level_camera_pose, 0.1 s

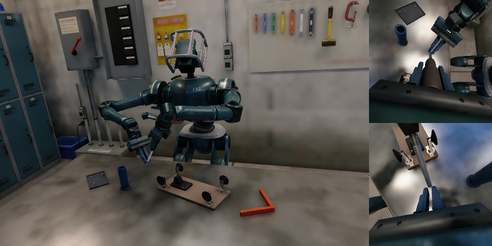R -249 593 1220, 39 80 -46, -77 0 -64, 9. L -181 469 1140, -41 80 45, 50 -22 84, 36. Base. Camera 677, -3 32 95, 100 10 0
R438648555539580454423500436009 L455617535459580545550478584036 B500500500

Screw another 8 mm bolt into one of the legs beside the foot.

R437648555539580454423500436009 L455617535460580544549478584000
